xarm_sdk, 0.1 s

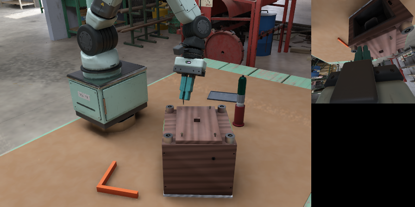R 388 -4 232, 13 -46 -88, 97 26 0, 6. Camera 890 -694 634, -61 66 -45, 75 66 -4
arm.set_servo_cartesian([387.7, -4.0, 232.1, 179.8, 28.7, 105.1])
arm.set_gripper_position(56)

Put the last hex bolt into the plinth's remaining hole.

arm.set_servo_cartesian([388.1, -6.4, 231.1, 179.8, 28.7, 105.1])
arm.set_gripper_position(2)
